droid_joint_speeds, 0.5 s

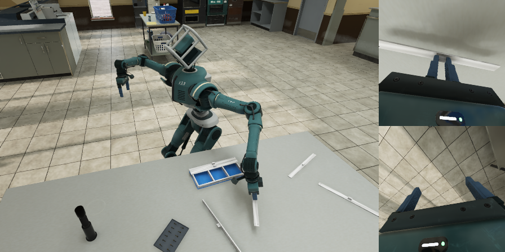R joints 107 72 -91 113 -79 102 -97, 390 -336 261, 1 0 -100, 64 77 0, 110. L joints 70 111 -101 73 -89 67 -77, 107 760 74, -19 17 -97, -66 -76 0, 17. Torso joints 355. Base. Camera 760 1209 999, -42 -70 -57, -86 52 0

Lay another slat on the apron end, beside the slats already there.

[0.00, 0.00, 0.00, 0.00, 0.00, -0.01, 0.00, 0.00, -0.03, 0.14, 0.07, 0.54, 0.09, 0.28, 1.69, 1.00, 0.003, 0.000, 0.000, 0.000]
